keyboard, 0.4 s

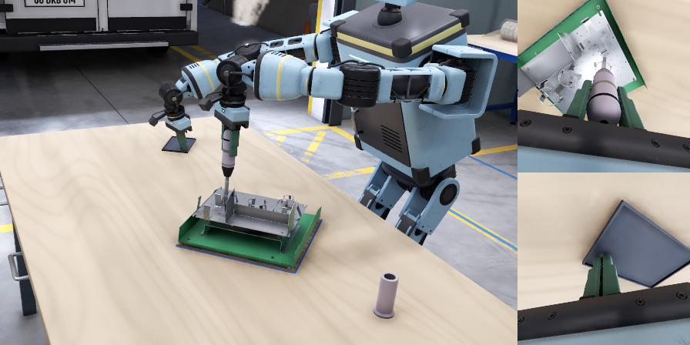R -228 769 2024, 21 97 16, -61 0 79, 1. L -43 552 1453, -1 100 0, -46 0 89, 36. Base. Camera 1546, 2 39 92, 100 -6 0

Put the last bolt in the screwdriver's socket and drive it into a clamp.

R> d1 r5 x1 L> f1 x36
